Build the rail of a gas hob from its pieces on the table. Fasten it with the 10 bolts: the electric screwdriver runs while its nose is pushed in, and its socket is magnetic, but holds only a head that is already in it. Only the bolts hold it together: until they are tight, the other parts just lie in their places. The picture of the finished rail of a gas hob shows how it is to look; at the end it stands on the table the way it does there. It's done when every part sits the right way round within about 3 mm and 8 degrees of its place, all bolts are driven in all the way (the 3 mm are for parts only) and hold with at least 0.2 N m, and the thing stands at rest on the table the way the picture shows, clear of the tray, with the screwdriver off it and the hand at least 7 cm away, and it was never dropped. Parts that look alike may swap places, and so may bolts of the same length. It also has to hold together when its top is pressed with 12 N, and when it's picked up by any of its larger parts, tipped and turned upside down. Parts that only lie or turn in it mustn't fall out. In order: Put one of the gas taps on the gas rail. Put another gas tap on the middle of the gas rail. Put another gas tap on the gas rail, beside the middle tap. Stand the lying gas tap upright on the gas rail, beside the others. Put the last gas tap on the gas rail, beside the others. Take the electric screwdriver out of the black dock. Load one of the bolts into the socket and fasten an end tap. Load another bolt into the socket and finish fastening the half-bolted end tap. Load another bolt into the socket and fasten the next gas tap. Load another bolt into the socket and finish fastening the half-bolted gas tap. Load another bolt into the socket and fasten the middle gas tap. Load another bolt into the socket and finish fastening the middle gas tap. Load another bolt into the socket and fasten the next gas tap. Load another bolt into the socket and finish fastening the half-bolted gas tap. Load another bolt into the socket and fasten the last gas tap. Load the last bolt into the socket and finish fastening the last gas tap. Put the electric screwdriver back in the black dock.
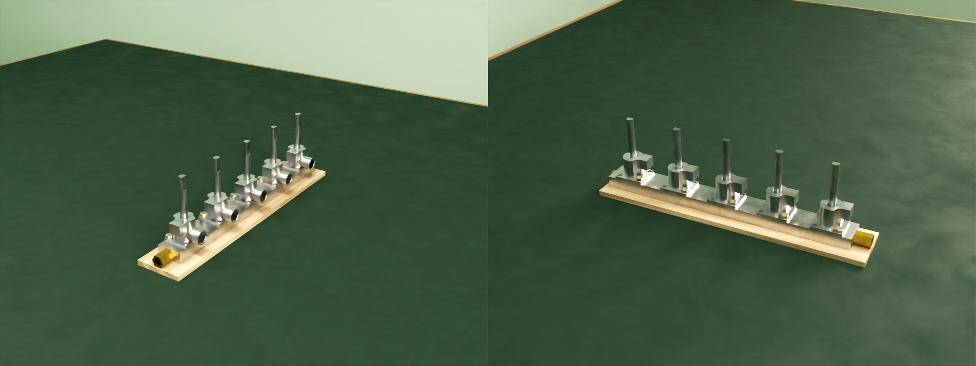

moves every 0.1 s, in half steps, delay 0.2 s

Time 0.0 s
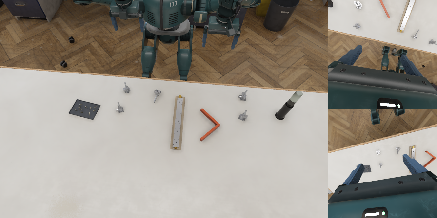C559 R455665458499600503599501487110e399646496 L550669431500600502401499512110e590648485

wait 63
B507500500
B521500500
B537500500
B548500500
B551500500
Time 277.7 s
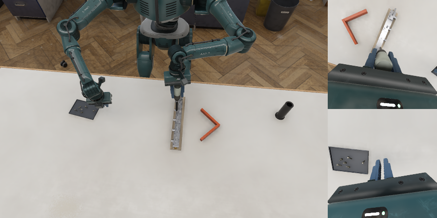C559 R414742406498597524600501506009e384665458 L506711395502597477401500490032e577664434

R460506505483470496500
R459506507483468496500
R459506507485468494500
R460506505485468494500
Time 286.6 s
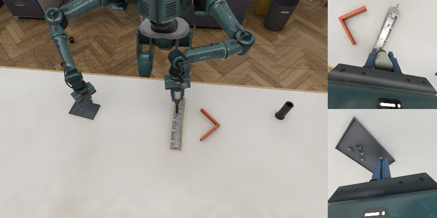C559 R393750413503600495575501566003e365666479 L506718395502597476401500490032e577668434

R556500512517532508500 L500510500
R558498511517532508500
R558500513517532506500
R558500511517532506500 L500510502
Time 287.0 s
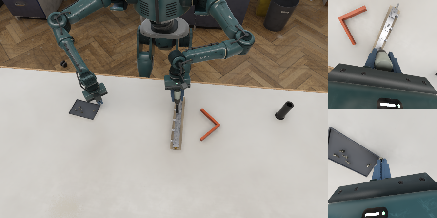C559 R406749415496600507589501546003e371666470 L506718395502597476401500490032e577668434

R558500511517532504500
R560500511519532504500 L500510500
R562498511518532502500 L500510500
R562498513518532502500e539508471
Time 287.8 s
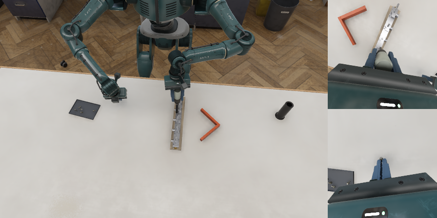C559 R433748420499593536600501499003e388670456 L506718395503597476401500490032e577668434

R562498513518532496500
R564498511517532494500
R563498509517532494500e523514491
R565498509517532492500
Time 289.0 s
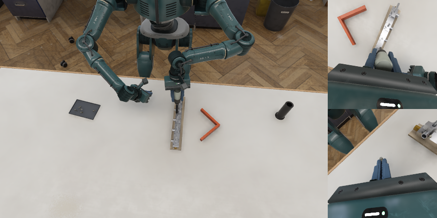C559 R475746426547571553574501433003e402683452 L506719396503597476401500490032e577668434

R563496503510532485500
R563496505508534485500
R563496503508534483500e496524517
R565496503508532481500
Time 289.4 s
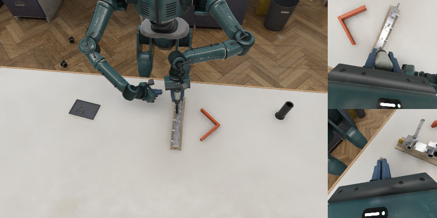C559 R488745427566560545556502417003e402689455 L506719396503597476401500490032e577668434

R563496503506532483500
R563494503504532483500
R561494501504532481500
R557498502504528481500
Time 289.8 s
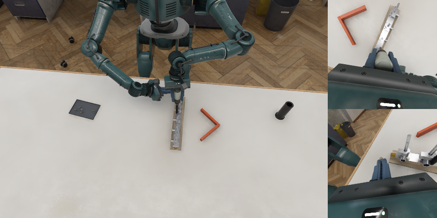C559 R504744428584547528531501405003e402697460 L506719396502597476401500490032e577668434

R538510494503520488500
R514520484499510494500
R502524486500504498500
R499518494
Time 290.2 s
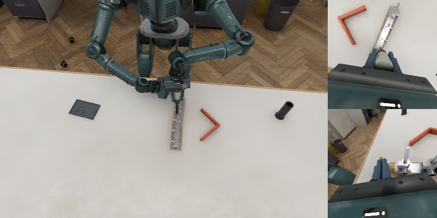C559 R513745428592537514514502401003e404703463 L506719396502597476401500490032e577668434

R500512500
R500508500
R500508498 L500504500
R500508498 L500498500
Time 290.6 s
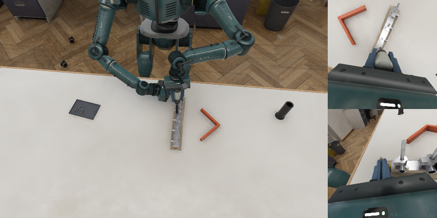C559 R513749426592536512512501401003e406705464 L506719396502597476401500490032e577668434

L500498502
R498504500500500502500
hold
hold
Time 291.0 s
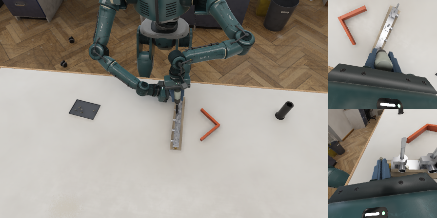C559 R513749426592536512512501401003e407706465 L506718396502597476401500490032e577668434

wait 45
L500500500
L500494500
L500486500
L500472500
L500460500
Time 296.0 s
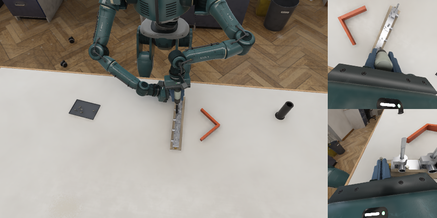C559 R513749426592536512512501401003e407706464 L506718396502597476401500490032e577668434

L500456500e500474496
R498500502 L500450500
R499488506 L500434502
R493470511 L497424512
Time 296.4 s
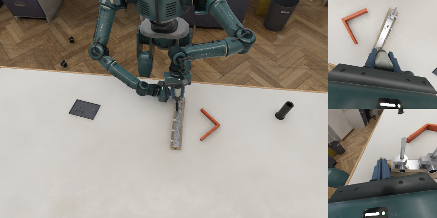C559 R513749426592537512512501401003e407706464 L506711396502597477401500490032e577664434

R478456523e455470497 L494432539
R466450534 L493448565
R460450537500500498500 L493470583e508478503
R464454534 L492484589e508466503
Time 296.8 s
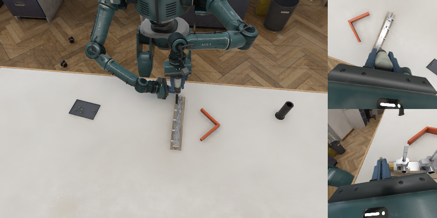C559 R511744429592537512512501401003e402702464 L506696400502597477401500490032e577658433

R473464527e459480509 L491494594e504464502
R482478518 L491496594e498460502
R491490509 L492496589
L493492579
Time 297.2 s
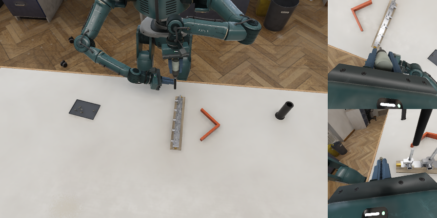C559 R503734436592537511512501401003e391695467 L504692419502597476401500490032e578651434

L494502555
L495512531
L497510512
L498502504
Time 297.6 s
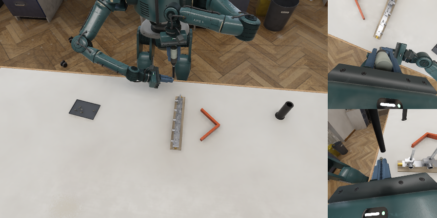C559 R502733437592537512512501401003e388695467 L502692435503597476401500490032e575648433

hold
hold
hold
hold
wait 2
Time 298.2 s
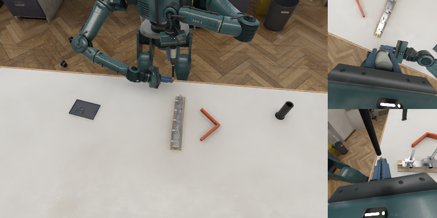C559 R502733437592537512512501401003e388695467 L502693437503597477401500490032e575648433

hold
L500498500498500500500
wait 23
L500502500
L498510500
L498514500
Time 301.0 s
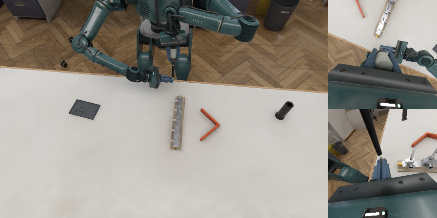C559 R502733437592537512512501401003e388695467 L502693436503597476401500490032e575648433

R500498500 L500512500
L500508500
L500506500
R500500500 L500504500500508500500
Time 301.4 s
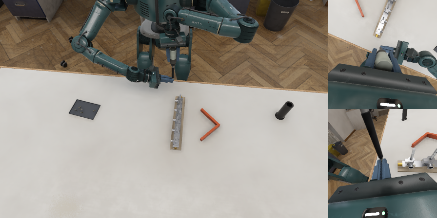C559 R502733437592537512512501401003e388695467 L502695436503597476401500490032e574650433

L498502500500522500500
L498502500500532500500
L498502500500536500500
L498502500500538500500
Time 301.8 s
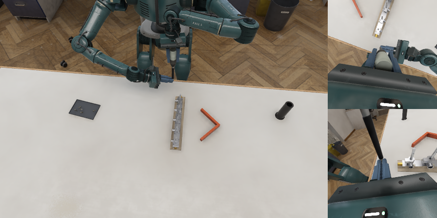C559 R502733437592537512512501401003e388695466 L502696436501597476400500497032e575650433

L498502500500536500500
L498502502500536498500
L498502502500536498500
L498502502500536500500
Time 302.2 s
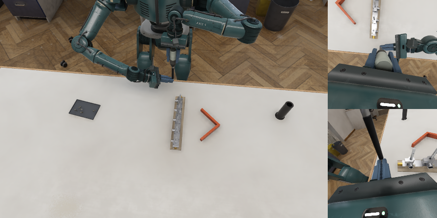C559 R502733437592537512512501401003e388695466 L501696437493597477404500528032e580652435

L498502502500538500500
L498504502500536500500
L498504502500536498500
L498502502500536498500e513500509
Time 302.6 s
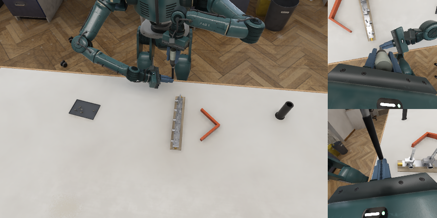C559 R502733437592537512512501401003e388695466 L501696437487597479414500551032e583653436

Re500504502 L498502502500536500500
L498502502500538500500
L500502502500538500500
L500506502500528498500
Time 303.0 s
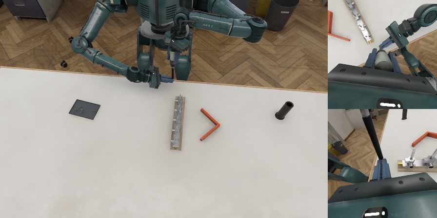C559 R502733437592537512512501401003e388696466 L501696438482597483431500572032e586654438

L500500500500514498500
hold
hold
hold
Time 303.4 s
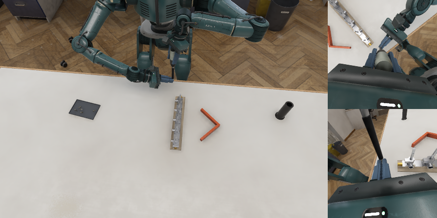C559 R502733437592537512512501401003e388695466 L501696439479597487447500585032e588654439

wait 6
L500500498
L500500496
L502500498
L504502500
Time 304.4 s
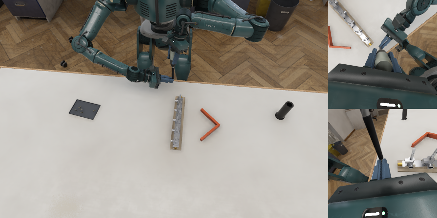C559 R502733437592537512512501401003e388695467 L501696438479597488447500585032e588654439

L504502504
L501502506
L496500504
L494500503
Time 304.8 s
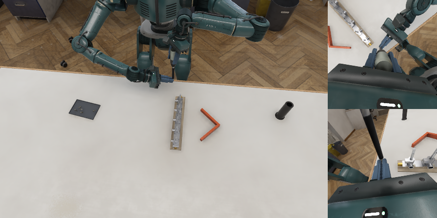C559 R502733437592537512512501401003e388696466 L502696439479597487447500585032e589654440

L494502499
L496502496
L500502496
L504500496
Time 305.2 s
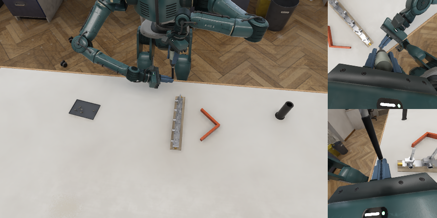C559 R502733437592537512512501401003e388696467 L501696439480597487447500585032e587654439

L504502498498486502500
L502504500498472500500
L502502502500464500500
L502502500500462500500
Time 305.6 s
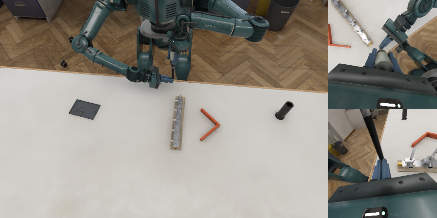C559 R502733437592537512512501401003e388695467 L501696438480597485441500581032e588654439

L502504500500464500500
L502502500500464500500
L502502500500462500500
L502502498500464500500
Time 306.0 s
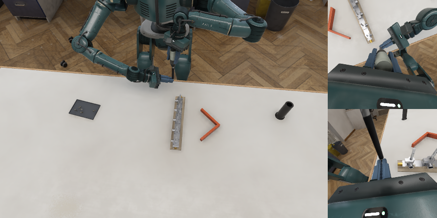C559 R502733437592537512512501401003e388696467 L501696438486597480419500559032e584653437

L502502498500464500500
L502502500500462500500
L502502500500462502500
L502502500500464502500
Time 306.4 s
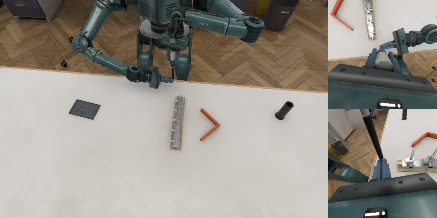C559 R502733437592537512512501401003e388695467 L501696437491597477407500538032e581652436

L504504500500464500500
L502504500500464500500
L502504500500462500500
L502502500500464500500
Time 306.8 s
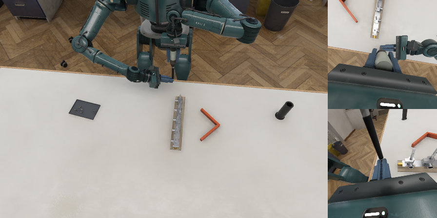C559 R502733437592537512512501401003e388695467 L502696437497597476401500511032e578651434

L502502502500476500500
L502500502
hold
hold
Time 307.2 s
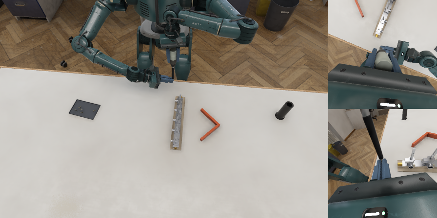C559 R502733437592537512512501401003e388695466 L502696436503597476401500490032e575651432

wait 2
L500502500
hold
L500498500
L500492500
L500486500e500482502
L500482500
L500488500e502482504
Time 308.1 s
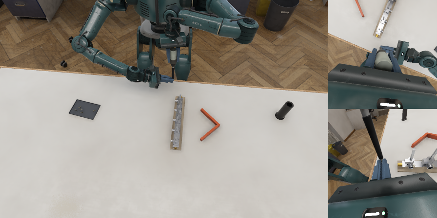C559 R502733437592537512512501401003e388695467 L502696436503597476401500490032e575650433

hold
hold
hold
hold
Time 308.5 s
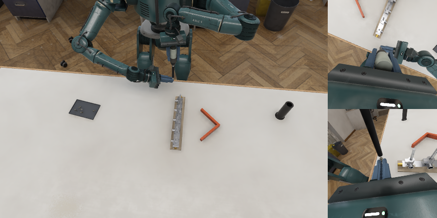C559 R502733437592537512512501401003e388696467 L502694436503597476401500490032e575647433

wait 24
L498502500
L498506500
L500510500
L500508502
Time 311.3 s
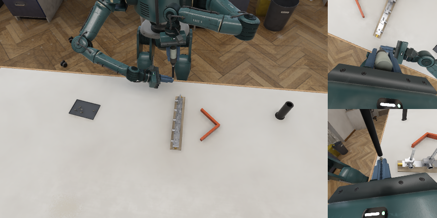C559 R502733437592537512512501401003e388696467 L502694436503597476401500490032e575647433

L500506500
L500504500
L500502498
L500500496
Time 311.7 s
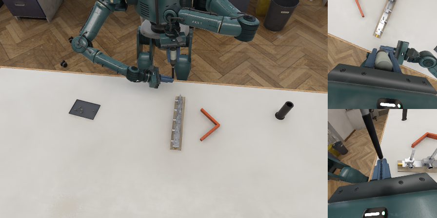C559 R502733437592537512512501401003e388696467 L502696436503597476401500490032e575648433

L502500498
L504500504
L503500506
L499498506
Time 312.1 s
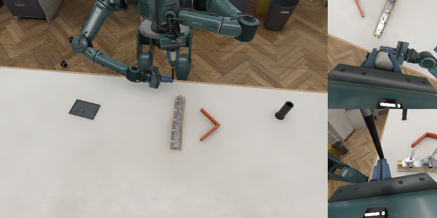C559 R502733437592537512512501401003e388696467 L502696436502597476401500490032e575648433

L496500504
L494500501
L496500498
L498500496
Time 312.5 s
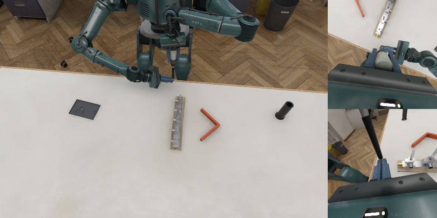C559 R502733437592537512512501401003e388696466 L502696437503597475401500490032e574648433

L500500496
L502500496500504500500
L502500500500516500500
L500502502500530500500
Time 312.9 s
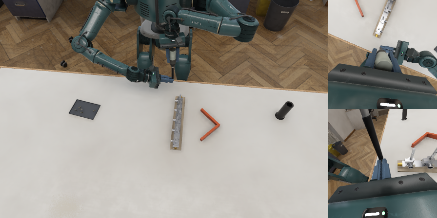C559 R502733437592537512512501401003e388696467 L501696436503597476401500490032e574648433

L498502502500536500500
L498500502500538500500
L498500502500538500500
L498502500500536498500
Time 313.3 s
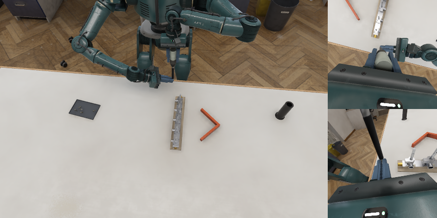C559 R502733437592537512512501401003e388696466 L501696437498597476400500509032e577649434

L498502500500536498500
L498500500500536500500
L498500502500536500500e517500508
L498500502500536500500
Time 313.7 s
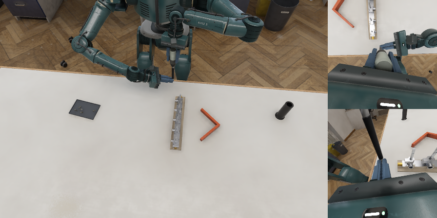C559 R502733437592537512512501401003e388696466 L501696437490597478408500540032e582651436

L498502502500536500500
L498502500500536500500
R500498500500500498500 L498500500500536500500
L496498502500536500500
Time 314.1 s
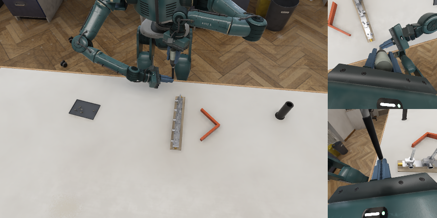C559 R502733437592537512512501401003e388695467 L501696438485597481421500561032e585652437

L498498502498536500500
L498498502498532500500
L500496500500520500500
R500500500
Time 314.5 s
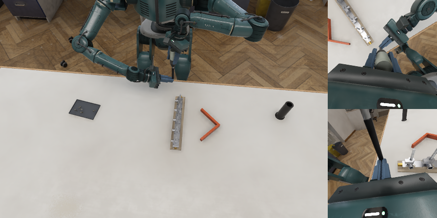C559 R502733437593536512512501401002e388696467 L501697439480597486443500582032e588654439

L500496500
hold
hold
hold
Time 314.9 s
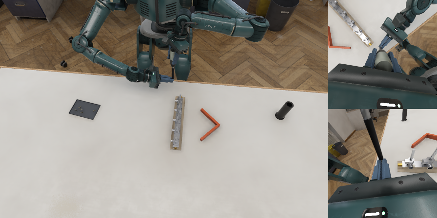C559 R502732437593536512512501401003e388696467 L501696439479597487448500585032e588654439

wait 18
R500502500500500502514
R500502500500500502507
hold
R500500500
R498500500 L500498500
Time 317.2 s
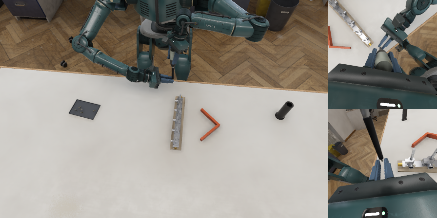C559 R502733437592536512512501401011e388695467 L501696439479597487447500585032e588654439

R484504500500498500500 L501490490500496500500
R464508498500494502500 L503480477500492500500
R457510497499484506500 L510484450500484500500
R461508496497472512500 L515494424500476500500
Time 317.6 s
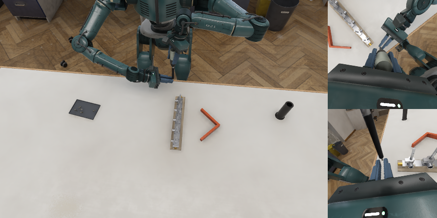C559 R501733437592537512513501401009e388696468 L501695438479597487446500584032e588654439

R467504496498466514500 L518502409500472500500
R465504496496466515500 L519502405498470500500e498498498
R466506498496466515500e516476468 L517502405498468500500
R466506498495466513500 L518504407500470500500e487498491
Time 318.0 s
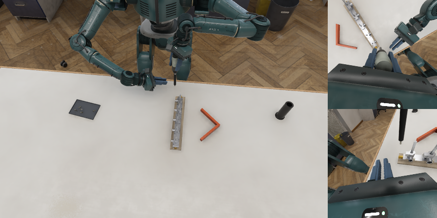C559 R492735436584545530533501406009e389691464 L504694420482597484431499573032e589653440

R463506496493464513500e517484470 L519504405500470498500
R461502494491464513500 L517500405498470500500e478494486
R463508496491466513500e519486474 L513518422500474500500
R463504492489466511500 L511534438498480500500e485508492
